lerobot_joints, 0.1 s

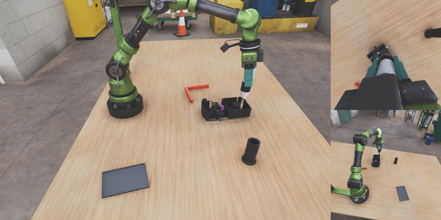R joints -1 34 -14 72 -17 77 -17, 527 -84 184, 14 -8 -99, -28 -96 4, 40. Camera 260 -793 579, -7 80 -60, 100 5 -5
{"j1.pos": -1.0, "j2.pos": 34.2, "j3.pos": -13.7, "j4.pos": 72.5, "j5.pos": -16.9, "j6.pos": 77.1, "j7.pos": -16.9, "grip.pos": 42}

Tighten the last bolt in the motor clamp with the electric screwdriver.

{"j1.pos": -1.1, "j2.pos": 34.1, "j3.pos": -13.6, "j4.pos": 73.1, "j5.pos": -16.5, "j6.pos": 76.1, "j7.pos": -16.6, "grip.pos": 32}
